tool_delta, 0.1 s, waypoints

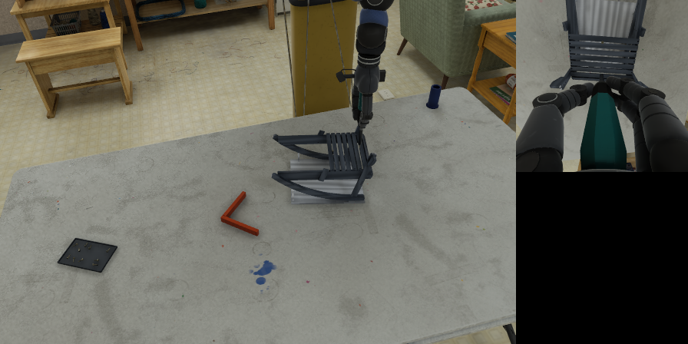R 257 783 1104, -1 100 0, 4 0 100, 18, tips 0 -24 176, 15 16 177, -15 18 177. Base. Camera 1038, -5 66 75, 100 7 0

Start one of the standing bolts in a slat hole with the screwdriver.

R498474494501500499486t500521491i500484493m500481492 B500501500
